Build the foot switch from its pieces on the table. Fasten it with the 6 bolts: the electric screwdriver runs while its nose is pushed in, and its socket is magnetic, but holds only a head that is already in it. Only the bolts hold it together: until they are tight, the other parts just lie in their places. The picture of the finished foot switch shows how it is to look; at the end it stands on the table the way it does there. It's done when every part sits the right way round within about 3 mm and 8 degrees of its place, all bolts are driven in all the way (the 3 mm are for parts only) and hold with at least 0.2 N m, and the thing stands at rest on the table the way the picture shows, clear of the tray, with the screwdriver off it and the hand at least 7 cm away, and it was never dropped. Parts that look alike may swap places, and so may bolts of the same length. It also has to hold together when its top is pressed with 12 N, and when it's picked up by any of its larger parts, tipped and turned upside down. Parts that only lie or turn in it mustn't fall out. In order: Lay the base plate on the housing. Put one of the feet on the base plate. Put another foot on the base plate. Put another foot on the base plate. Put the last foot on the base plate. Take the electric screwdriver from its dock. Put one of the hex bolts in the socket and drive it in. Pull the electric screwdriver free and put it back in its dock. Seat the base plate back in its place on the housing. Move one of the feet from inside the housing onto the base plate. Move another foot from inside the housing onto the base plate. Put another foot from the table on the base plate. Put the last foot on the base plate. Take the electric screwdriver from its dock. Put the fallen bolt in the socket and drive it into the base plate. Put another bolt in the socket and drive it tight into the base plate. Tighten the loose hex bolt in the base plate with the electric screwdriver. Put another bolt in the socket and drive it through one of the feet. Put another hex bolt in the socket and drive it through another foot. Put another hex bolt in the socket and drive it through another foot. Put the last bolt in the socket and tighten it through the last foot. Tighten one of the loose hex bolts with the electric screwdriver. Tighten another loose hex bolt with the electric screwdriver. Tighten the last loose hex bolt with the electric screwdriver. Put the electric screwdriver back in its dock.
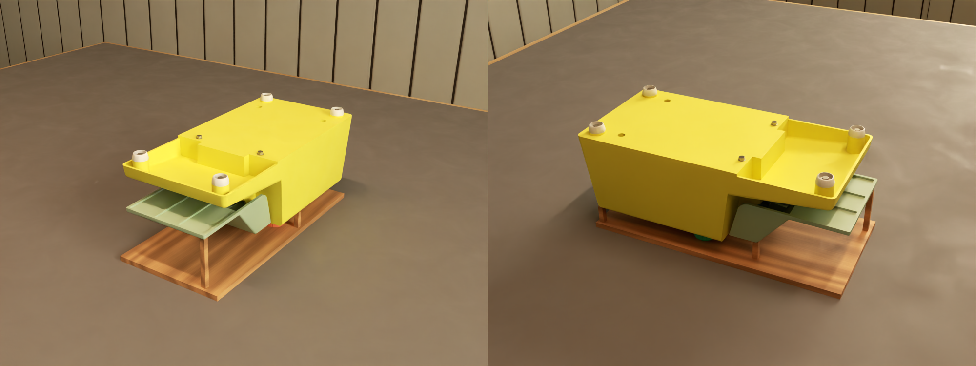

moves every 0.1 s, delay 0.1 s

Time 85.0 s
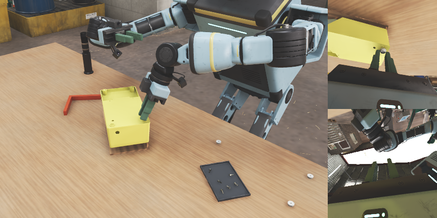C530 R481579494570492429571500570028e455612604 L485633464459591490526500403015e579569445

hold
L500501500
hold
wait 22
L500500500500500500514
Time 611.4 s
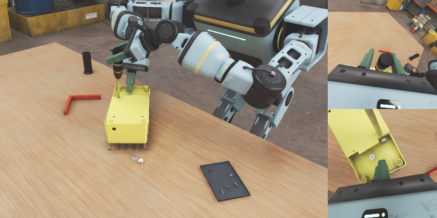C530 R469639519486588454404499528000e450586617 L459594494413544523514478596047e570600450

hold
hold
hold
hold
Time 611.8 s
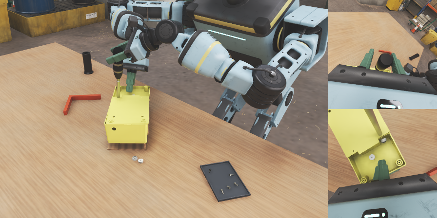C530 R469639519486588454404499528000e450586617 L459594494413544523514478596047e570600450

hold
hold
hold
hold
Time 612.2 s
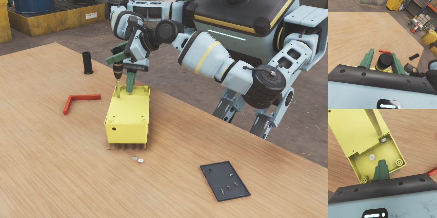C530 R469639519486588454404499528000e450586617 L458594494413544523514478596047e570600450

L498502499
L498503499500499499500
L499505500499498497500
L499507502498497496500
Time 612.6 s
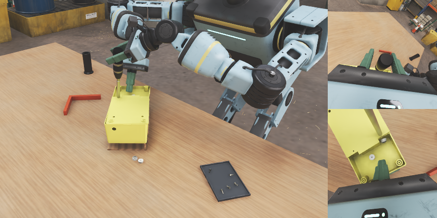C530 R469639519486588454404499528000e450586617 L459594494413544522513478597047e570600450

L499509503498496495500
L500509503498496494500
L500508503498496494500
L499506502498497496500
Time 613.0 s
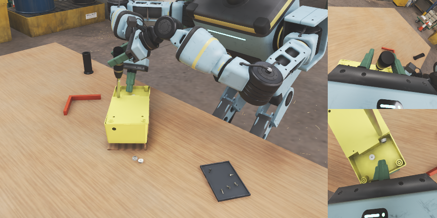C530 R469639519486588454404499528000e450586617 L459597495416552515506480598047e568598451

L499505501499498497500
L499504500
hold
hold
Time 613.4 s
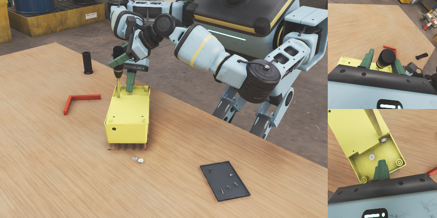C530 R469639519486588454404499528000e450586617 L459598496417554512503482598047e567597452

hold
hold
hold
hold
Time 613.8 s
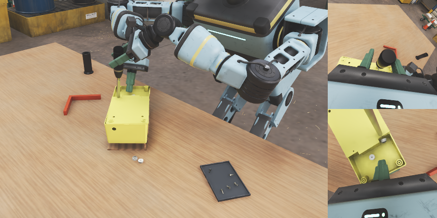C530 R469639519486588454404499528000e450586617 L459598496417555512503482598047e567597452

hold
hold
hold
hold
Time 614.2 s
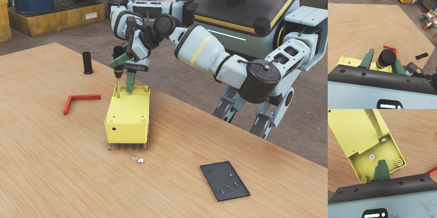C530 R469639519486588454404499528000e450586617 L459598496417555512503482598047e567597452

hold
hold
hold
hold
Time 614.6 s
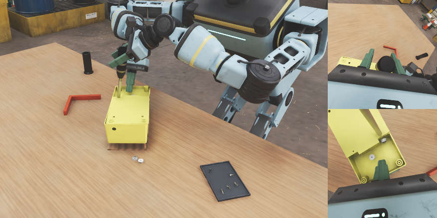C530 R469639519486588454404499528000e450586617 L459598495417555512503482598046e567597452

L498501499500500500460
L498501499500500500460
L498502499500500500460
L499502498500499499467
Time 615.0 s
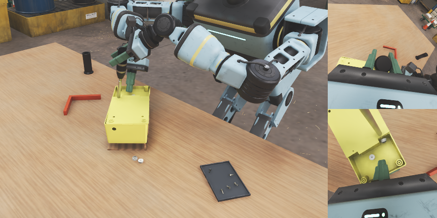C530 R469639519486588454404499528000e450586617 L459598496417554512503482598033e567597452

hold
L499503498
hold
hold
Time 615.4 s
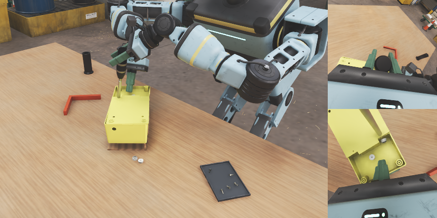C530 R469639519486588454404499528000e450586617 L459598496417554512502482598032e567597452

hold
hold
L499503498
hold
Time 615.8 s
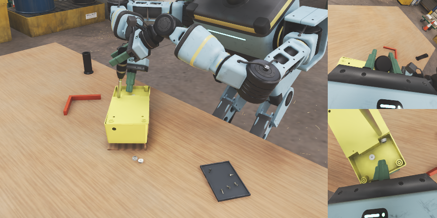C530 R469639519486588454404499528000e450586617 L459598496416554511502482598032e567597452

hold
hold
hold
hold
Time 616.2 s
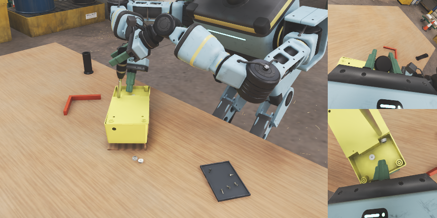C530 R469639519486588454404499528000e450586617 L459598496416554512502482598032e567597452

L499502498
hold
hold
hold
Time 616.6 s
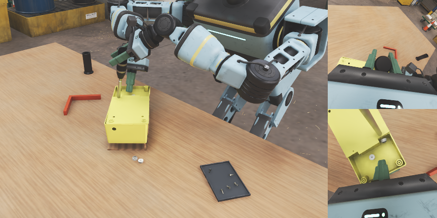C530 R469639519486588454404499528000e450586617 L459598496416553511502482598032e567597452

hold
hold
hold
hold
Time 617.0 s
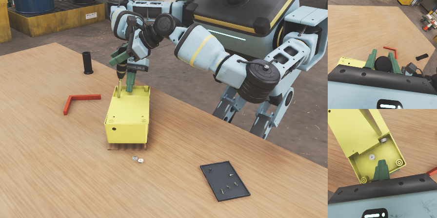C530 R469639519486588454404499528000e450586617 L459598496416554511502482598032e567597452

hold
L500503498501501498500
hold
hold
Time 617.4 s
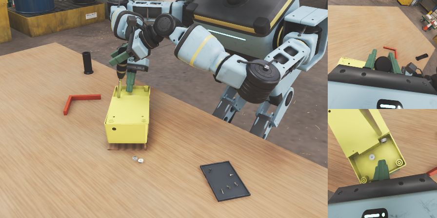C530 R469639519486588454404499528000e450586617 L459598496416553512502482598032e567597452

L499503498
hold
hold
hold
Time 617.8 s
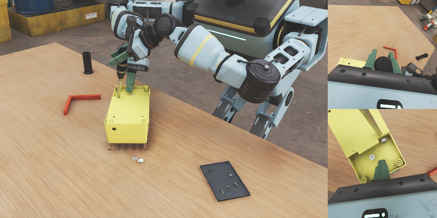C530 R469639519486588454404499528000e450586617 L459598496416554512503482598032e567597452

hold
hold
hold
hold
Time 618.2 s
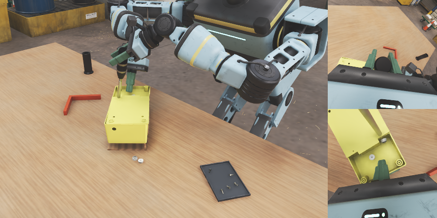C530 R469639519486588454404499528000e450586617 L459598496416553512502482598032e567597452

hold
hold
hold
hold
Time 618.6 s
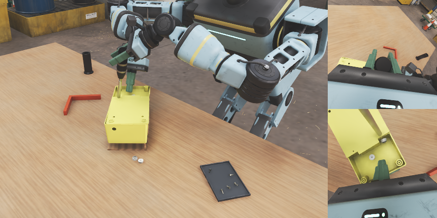C530 R469639519486588454404499528000e450586617 L459598496416554512503483598032e567596452

hold
hold
hold
hold
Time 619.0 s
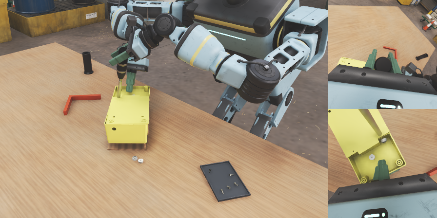C530 R469639519486588454404499528000e450586617 L459598496416553512503482598032e567597452

hold
hold
hold
hold
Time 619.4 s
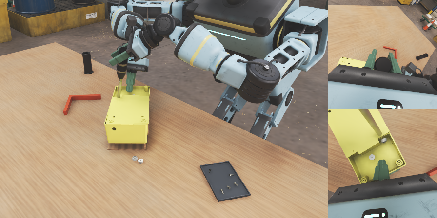C530 R469639519486588454404499528000e450586617 L459598496416553512503483598032e567597452

hold
hold
hold
hold
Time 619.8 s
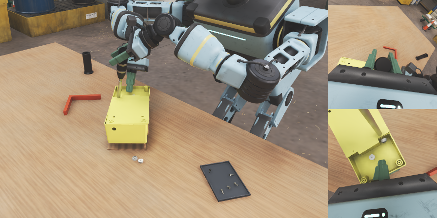C530 R469639519486588454404499528000e450586617 L459598496416554512503483598032e567597452

hold
hold
hold
hold
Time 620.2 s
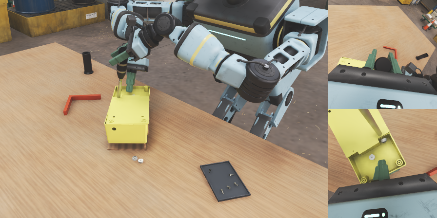C530 R469639519486588454404499528000e450586617 L459598496416554512503483598032e567596452

hold
hold
hold
hold
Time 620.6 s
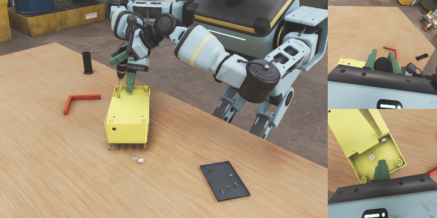C530 R469639519486588454404499528000e450586617 L459598496416553512503483598032e567597452

hold
hold
hold
hold
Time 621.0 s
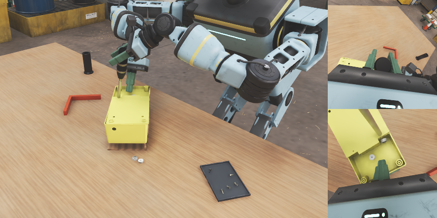C530 R469639519486588454404499528000e450586617 L459598496417554512503483598032e567596452

hold
hold
hold
hold
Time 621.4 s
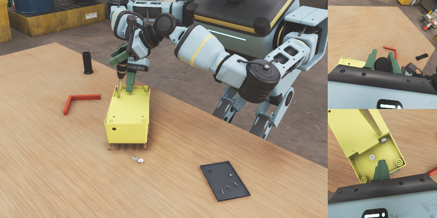C530 R469639519486588454404499528000e450586617 L459598496416553512503483598032e567597452

hold
hold
hold
hold
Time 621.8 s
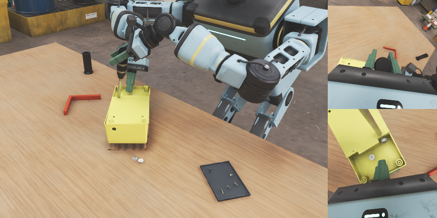C530 R469639519486588454404499528000e450586617 L459598496416553512503483598032e567597452

hold
hold
hold
hold
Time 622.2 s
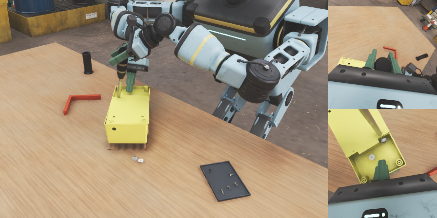C530 R469639519486588454404499528000e450586617 L459598496416553511502483598032e567597452

hold
hold
hold
hold
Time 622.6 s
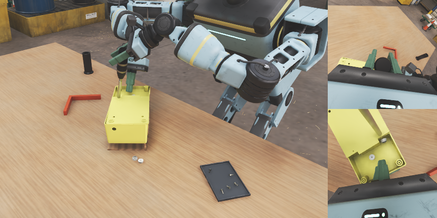C530 R469639519486588454404499528000e450586617 L459598496416554512503483598032e567596452

hold
hold
hold
hold
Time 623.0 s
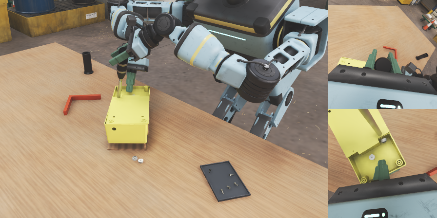C530 R469639519486588454404499528000e450586617 L459598496416554512503483598032e567596452

hold
hold
hold
hold
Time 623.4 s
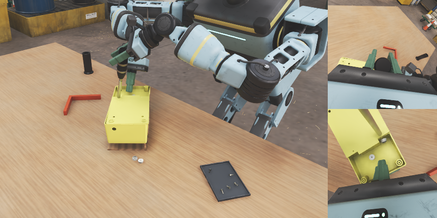C530 R469639519486588454404499528000e450586617 L459598496416553512503483598032e567596452

hold
hold
hold
hold
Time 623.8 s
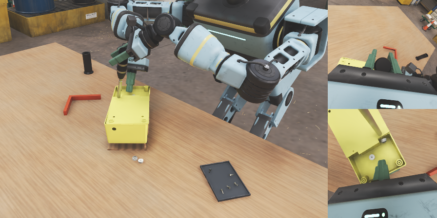C530 R469639519486588454404499528000e450586617 L459598496416554512503482598032e567597452

hold
hold
hold
hold
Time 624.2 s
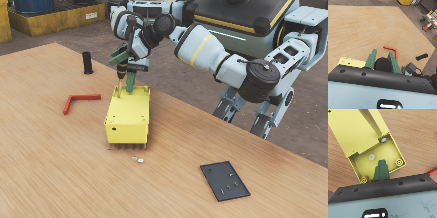C530 R469639519486588454404499528000e450586617 L459598496416553512502483598032e567597452

hold
hold
hold
hold
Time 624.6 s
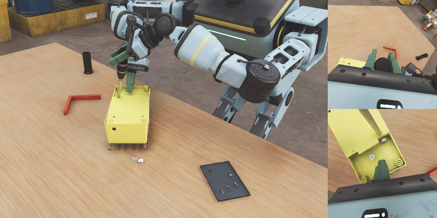C530 R469639519486588454404499528000e450586617 L459598496416554512503483598032e567596452

hold
hold
hold
hold
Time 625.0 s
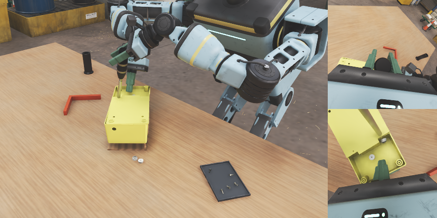C530 R469639519486588454404499528000e450586617 L459598496416553512503483598032e567596452

hold
hold
hold
hold
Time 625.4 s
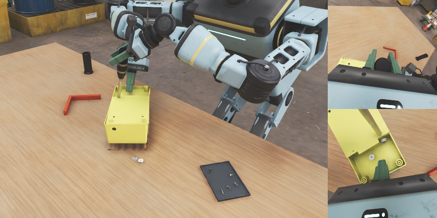C530 R469639519486588454404499528000e450586617 L459598496416553512503482598032e567597452

hold
hold
hold
hold
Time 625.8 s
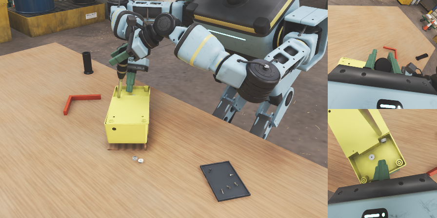C530 R469639519486588454404499528000e450586617 L459598496416553512502483598032e567596452

hold
hold
hold
hold
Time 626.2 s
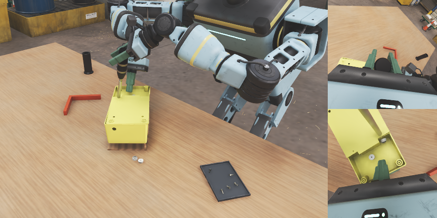C530 R469639519486588454404499528000e450586617 L459597496416553512503483598032e567597452

hold
hold
hold
hold
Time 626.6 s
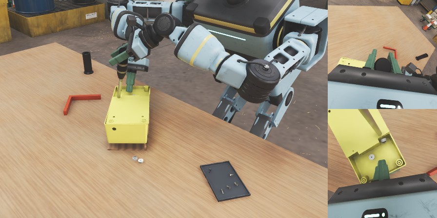C530 R469639519486588454404499528000e450586617 L459598496416554512503482598032e567597452

hold
hold
hold
hold
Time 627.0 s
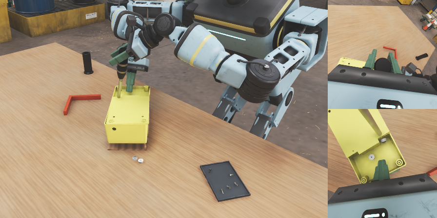C530 R469639519486588454404499528000e450586617 L459598496416554512503483598032e567596452

hold
hold
hold
hold
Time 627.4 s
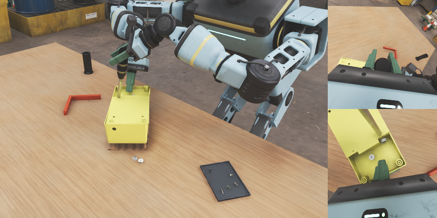C530 R469639519486588454404499528000e450586617 L459597496416553512503483598032e567597452

hold
hold
hold
hold
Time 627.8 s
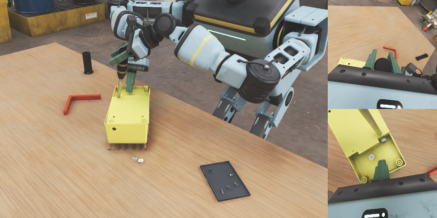C530 R469639519486588454404499528000e450586617 L459598496416553512503483598032e567597452

hold
hold
hold
hold
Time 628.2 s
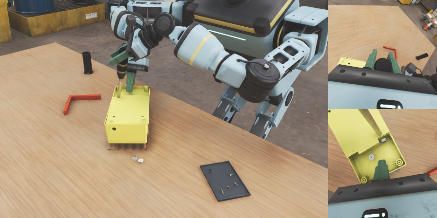C530 R469639519486588454404499528000e450586617 L459598496417554512503483598032e566596452

hold
hold
hold
hold
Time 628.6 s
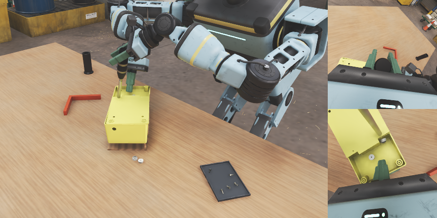C530 R469639519486588454404499528000e450586617 L459597496416553512503483598032e567596452

hold
hold
hold
hold
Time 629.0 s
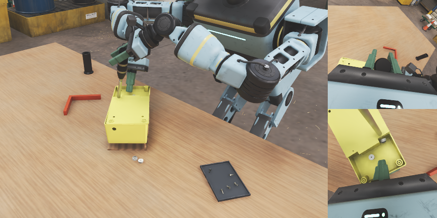C530 R469639519486588454404499528000e450586617 L459598496416554512503483598032e567596452

hold
hold
hold
hold
